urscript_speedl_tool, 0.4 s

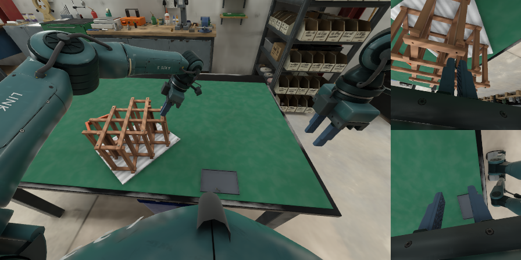R 321 282 263, 0 100 -1, -9 -1 -100, 38. L -125 347 449, -53 84 -8, 16 0 -99, 6. Base. Head 5 45. Camera 554, 0 71 71, 100 0 0

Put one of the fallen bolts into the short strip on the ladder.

speedl(in_tool([0.000, 0.000, 0.000, 0.00, 0.00, 0.00]), a=5) # right
rq_move(168) # right
speedl(in_tool([0.011, -0.002, 0.016, 0.00, -0.02, 0.00]), a=5) # left
rq_move(255) # left
set_base([0.000, 0.000, 0.000])
set_head([0.00, 0.00])
